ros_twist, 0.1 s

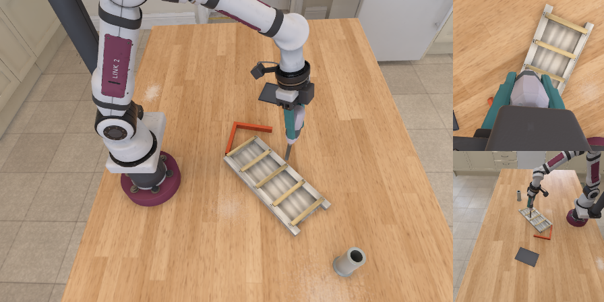R 405 39 959, 17 -12 -98, -57 -82 0, 33. Camera 282 -392 1489, -7 57 -82, 100 3 -6

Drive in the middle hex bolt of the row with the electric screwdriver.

twist: {linear: {x: 0.001, y: 0.000, z: -0.070}, angular: {x: 0.00, y: 0.00, z: 0.00}}
gripper: {position: 0.023}
